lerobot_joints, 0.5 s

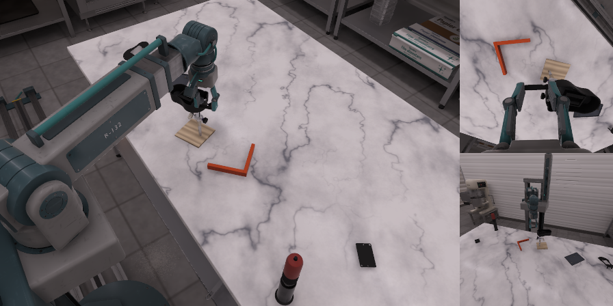R joints -21 92 36 36 0 -91 -17, 552 187 216, 2 0 -100, -61 79 -1, 42. Torso joints 691. Base. Camera 136 -548 972, 37 54 -76, 82 -57 0
{"j1.pos": -20.6, "j2.pos": 92.4, "j3.pos": 36.0, "j4.pos": 36.0, "j5.pos": -0.5, "j6.pos": -91.1, "j7.pos": -17.2, "grip.pos": 44, "t1.pos": 691.4, "forward.pos": 0.0, "left.pos": 0.0, "turn_left.pos": 0.0}

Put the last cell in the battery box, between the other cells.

{"j1.pos": -30.8, "j2.pos": 92.3, "j3.pos": 55.9, "j4.pos": 55.9, "j5.pos": -0.1, "j6.pos": -90.7, "j7.pos": 8.8, "grip.pos": 39, "t1.pos": 691.4, "forward.pos": 0.0, "left.pos": 0.1, "turn_left.pos": 0.0}
